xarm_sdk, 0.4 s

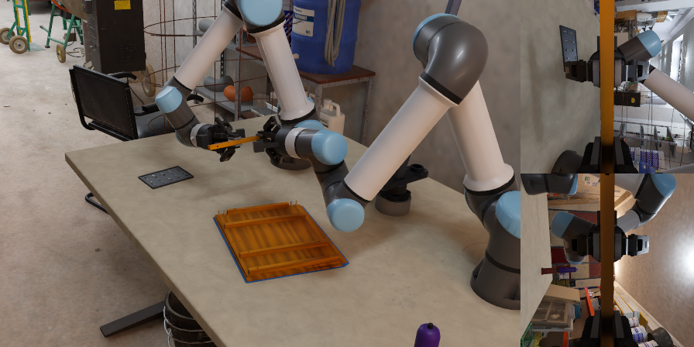R 427 -205 982, -1 97 26, 0 -26 97, 10. L 358 -165 993, 0 -97 -26, 0 -26 97, 10. Camera 1157 989 1547, -51 -75 -43, -83 55 4
right.set_servo_cartesian([427.3, -205.1, 982.3, 75.1, 0.1, -179.7])
right.set_gripper_position(95)
left.set_servo_cartesian([358.0, -164.6, 993.0, 104.8, 0.0, -0.1])
left.set_gripper_position(95)

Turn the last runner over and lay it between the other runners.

right.set_servo_cartesian([427.3, -205.0, 982.3, 75.1, 0.1, -179.7])
right.set_gripper_position(365)
left.set_servo_cartesian([357.9, -164.7, 993.0, 104.7, -0.1, -0.1])
left.set_gripper_position(0)
